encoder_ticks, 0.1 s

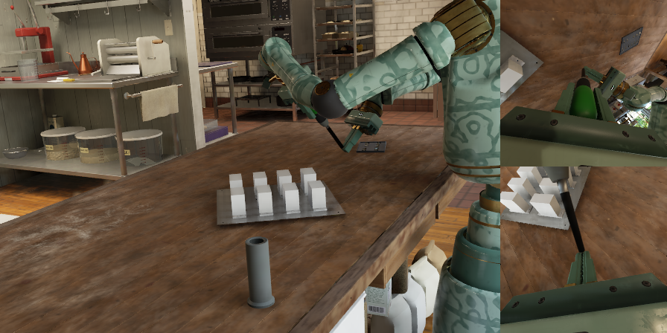R joints 60 41 -83 115 55 -49 -147, 453 -34 81, 35 60 -72, 86 -50 0, 2. L joints 66 17 -42 78 133 -131 -97, 509 59 211, -29 -51 -81, -17 -81 57, 34. Torso joints 307. Base. Camera -202 1546 476, 52 -82 -25, -85 -52 -7
2733,2518,1099,3355,2674,1489,378,2,2801,2244,1567,2931,3561,556,945,34,307,0,0,2048

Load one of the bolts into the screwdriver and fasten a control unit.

2732,2518,1102,3358,2670,1493,380,0,2796,2242,1568,2935,3554,560,945,1,307,0,0,2048
